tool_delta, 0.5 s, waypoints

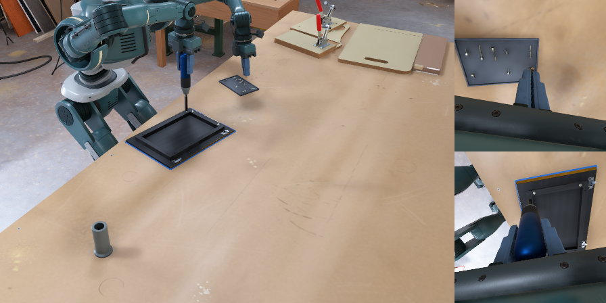R -130 793 1623, -1 100 -1, 78 0 -62, 35. L 93 912 1839, 13 98 -13, 41 -17 -90, 2. Base. Camera 991, 1 58 82, 100 -2 0

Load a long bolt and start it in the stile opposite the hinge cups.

R500500505500500500465 L471543414453511548498 B500500500
